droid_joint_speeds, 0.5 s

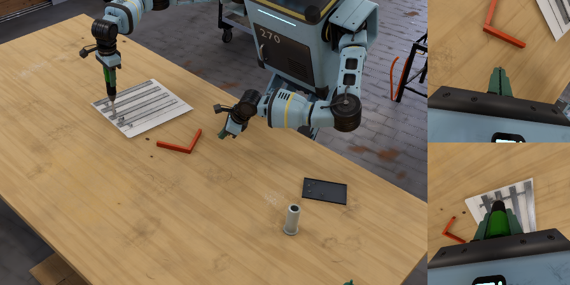R joints 111 42 -91 59 90 -87 28, 625 -384 938, 0 0 -100, -19 -98 0, 33. L joints 90 35 -87 104 -106 56 12, 470 43 836, 9 -48 -87, -84 -50 19, 2. Torso joints 436. Base. Camera 1605 1013 2036, -58 -51 -64, -68 73 3

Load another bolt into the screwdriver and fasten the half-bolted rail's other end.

[0.00, -0.01, 0.00, -0.02, 0.00, 0.00, -0.01, 1.00, -0.01, -0.66, 0.07, -0.83, 0.42, -0.04, -1.23, 1.00, 0.000, 0.000, 0.000, 0.000]
